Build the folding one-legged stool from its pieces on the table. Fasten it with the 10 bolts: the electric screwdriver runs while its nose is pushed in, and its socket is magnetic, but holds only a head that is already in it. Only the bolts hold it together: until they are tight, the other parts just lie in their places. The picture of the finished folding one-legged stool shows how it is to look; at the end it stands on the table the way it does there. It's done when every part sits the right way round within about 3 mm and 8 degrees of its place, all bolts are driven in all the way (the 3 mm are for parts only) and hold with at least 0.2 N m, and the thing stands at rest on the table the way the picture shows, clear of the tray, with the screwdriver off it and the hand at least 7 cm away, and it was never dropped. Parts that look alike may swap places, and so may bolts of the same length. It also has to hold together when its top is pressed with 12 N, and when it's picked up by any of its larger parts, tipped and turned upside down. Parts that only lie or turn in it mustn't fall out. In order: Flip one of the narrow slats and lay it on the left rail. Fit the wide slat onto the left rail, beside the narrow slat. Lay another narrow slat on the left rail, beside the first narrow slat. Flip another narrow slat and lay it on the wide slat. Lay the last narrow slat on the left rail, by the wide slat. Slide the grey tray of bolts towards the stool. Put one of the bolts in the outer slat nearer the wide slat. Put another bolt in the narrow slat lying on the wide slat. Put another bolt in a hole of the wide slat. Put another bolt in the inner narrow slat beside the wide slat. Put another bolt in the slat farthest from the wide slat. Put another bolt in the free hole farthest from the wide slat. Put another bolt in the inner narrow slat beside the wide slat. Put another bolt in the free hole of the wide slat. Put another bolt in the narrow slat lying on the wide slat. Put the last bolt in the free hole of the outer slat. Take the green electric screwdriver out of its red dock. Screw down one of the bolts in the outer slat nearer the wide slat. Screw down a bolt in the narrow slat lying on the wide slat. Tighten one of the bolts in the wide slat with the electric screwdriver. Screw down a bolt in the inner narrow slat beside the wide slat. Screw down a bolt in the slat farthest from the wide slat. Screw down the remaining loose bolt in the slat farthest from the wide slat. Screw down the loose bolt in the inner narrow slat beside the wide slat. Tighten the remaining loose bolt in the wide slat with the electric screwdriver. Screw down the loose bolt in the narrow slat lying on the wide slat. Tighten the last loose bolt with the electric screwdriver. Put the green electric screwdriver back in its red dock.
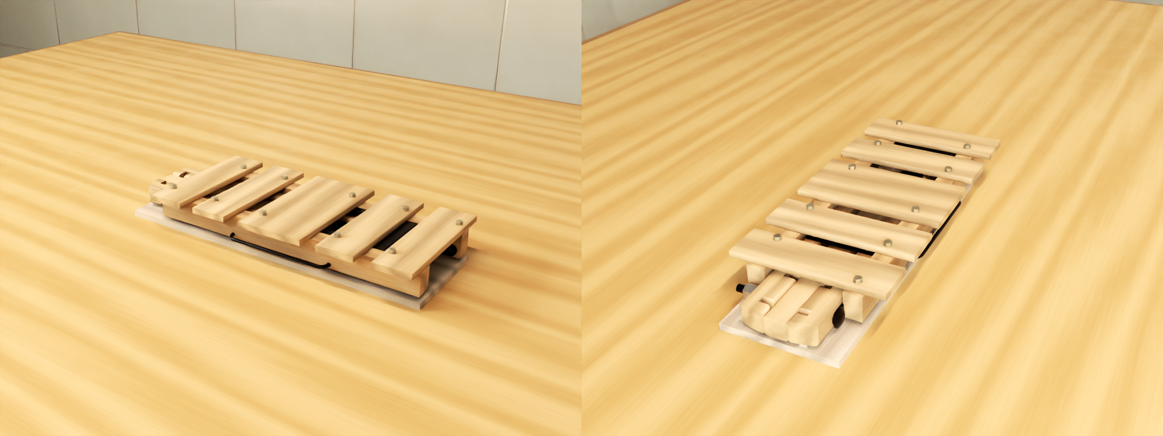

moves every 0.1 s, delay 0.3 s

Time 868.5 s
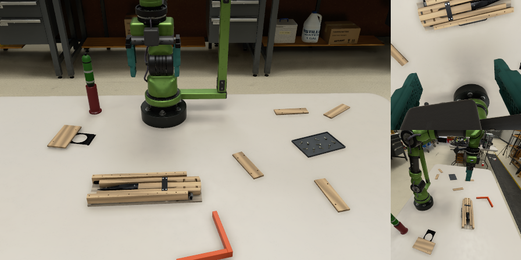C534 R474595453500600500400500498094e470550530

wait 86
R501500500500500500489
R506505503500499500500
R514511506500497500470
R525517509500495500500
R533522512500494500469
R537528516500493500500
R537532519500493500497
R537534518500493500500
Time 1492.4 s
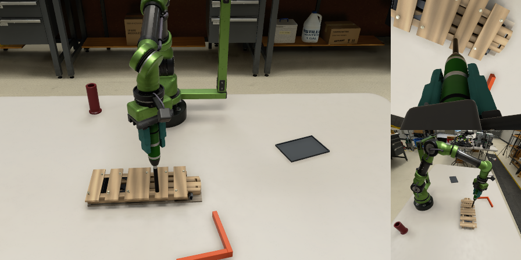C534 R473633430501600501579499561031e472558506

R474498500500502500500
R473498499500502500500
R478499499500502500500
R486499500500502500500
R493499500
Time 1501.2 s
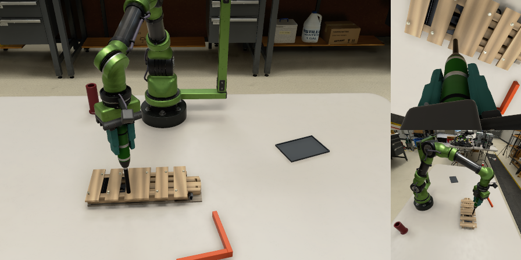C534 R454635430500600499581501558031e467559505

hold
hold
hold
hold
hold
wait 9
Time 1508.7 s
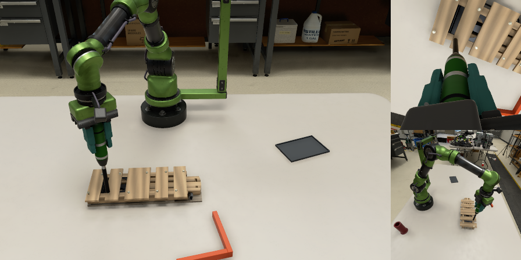C534 R440632429500600500581500558031e463561502

R500501501
hold
hold
hold
hold
hold
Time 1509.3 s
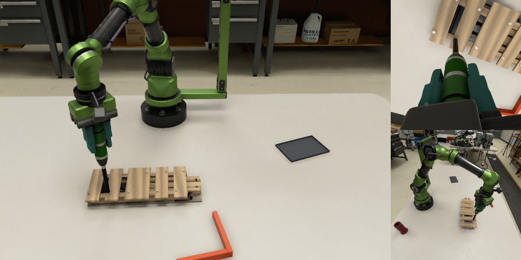C534 R440632429500600500581500558031e463561502

hold
R500502501
R500504502
R501505502
R501505501
R501506501
R500506501
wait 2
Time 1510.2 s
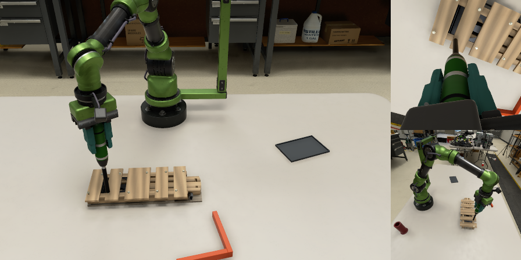C534 R440633429500600499581501558031e463561502

hold
hold
hold
hold
hold
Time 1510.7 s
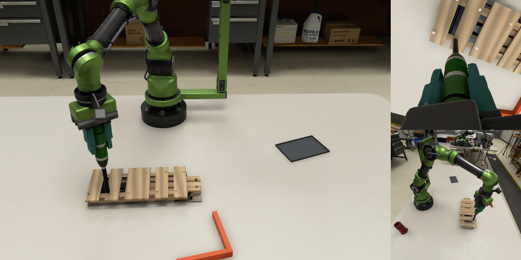C534 R440633429500600499581500558031e463561502

hold
hold
hold
hold
hold
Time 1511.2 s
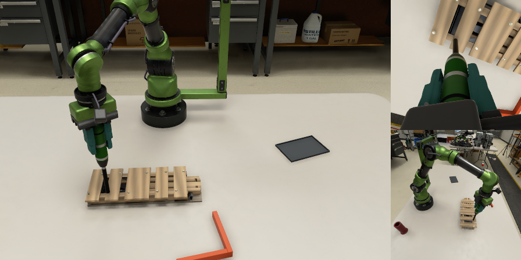C534 R440634429500600499581501558031e463561502

R500505501
R500508502
hold
R500507501501500500500
R500507501e496501499
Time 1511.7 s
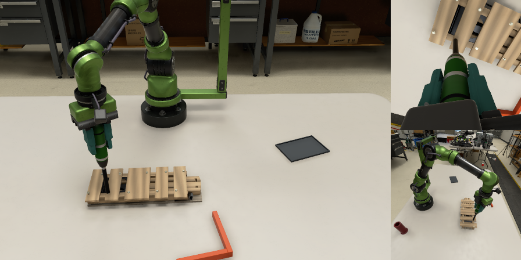C534 R440634429500600499581500558031e463561502

hold
R501507502
hold
R501507501
hold
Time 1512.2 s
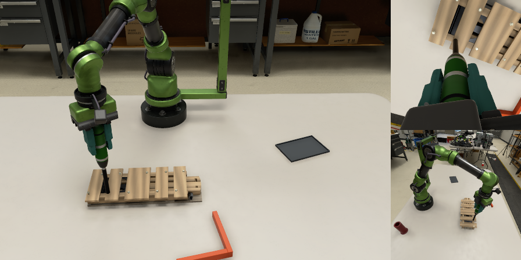C534 R440634429500600499581500558031e462561502

R500508501
hold
hold
hold
hold
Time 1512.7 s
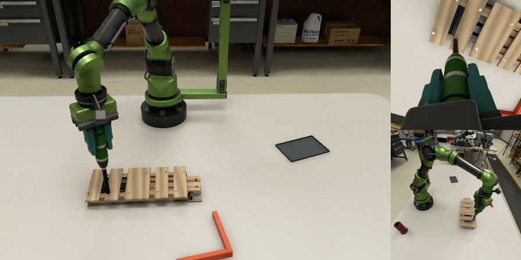C534 R440634429500600499581501558031e462561502

hold
R501507501
hold
hold
hold
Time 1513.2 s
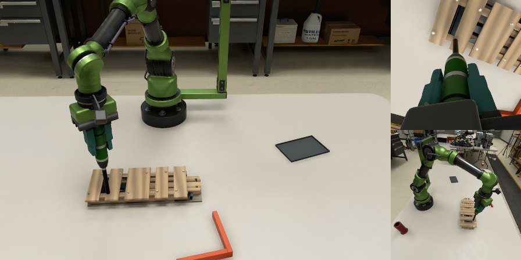C534 R440635429500600499581501558031e462561502

hold
hold
hold
hold
hold
